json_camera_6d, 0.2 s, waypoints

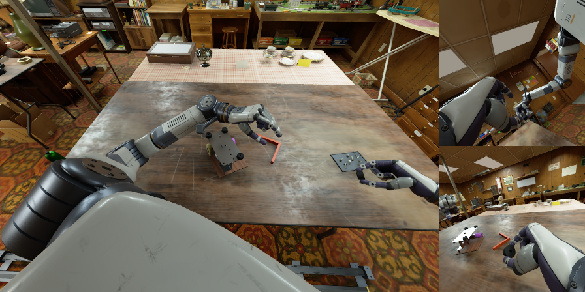R 458 94 486, -79 21 58, 3 -92 38, 12, tips 16 28 124, 16 65 125, 7 45 62, -10 43 56, -22 42 51. L 148 -25 446, 75 66 9, -41 34 85, 29, tips 15 -16 124, 15 -77 125, 6 -44 74, -10 -40 66, -21 -39 60. Base. Head 32 52. Camera 625, 0 -61 -79
{"right": {"position": [0.458, 0.094, 0.486], "rotation": [-0.616, -0.317, -0.721, 0.032, -0.925, 0.380], "gripper": 0.012, "thumb": [0.016, 0.028, 0.124], "index": [0.016, 0.065, 0.125], "middle": [0.007, 0.045, 0.062], "ring": [-0.010, 0.043, 0.056], "little": [-0.022, 0.042, 0.051]}, "left": {"position": [0.148, -0.025, 0.446], "rotation": [-0.527, 0.668, -0.525, -0.408, 0.343, 0.846], "gripper": 0.029, "thumb": [0.015, -0.016, 0.124], "index": [0.015, -0.077, 0.125], "middle": [0.006, -0.044, 0.074], "ring": [-0.010, -0.040, 0.066], "little": [-0.021, -0.039, 0.060]}, "base": [0.000, 0.000, 0.000], "head": [0.564, 0.912]}

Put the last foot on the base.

{"right": {"position": [0.428, 0.088, 0.478], "rotation": [-0.491, -0.389, -0.779, 0.123, -0.917, 0.380], "gripper": 0.000, "thumb": [0.017, 0.043, 0.120], "index": [0.018, 0.051, 0.120], "middle": [0.007, 0.044, 0.063], "ring": [-0.010, 0.043, 0.056], "little": [-0.021, 0.041, 0.052]}, "left": {"position": [0.164, -0.011, 0.448], "rotation": [-0.535, 0.667, -0.518, -0.367, 0.369, 0.854], "gripper": 0.030, "thumb": [0.015, -0.016, 0.124], "index": [0.015, -0.076, 0.125], "middle": [0.006, -0.044, 0.074], "ring": [-0.010, -0.040, 0.066], "little": [-0.021, -0.039, 0.060]}, "base": [0.000, 0.000, 0.000], "head": [0.557, 0.913]}
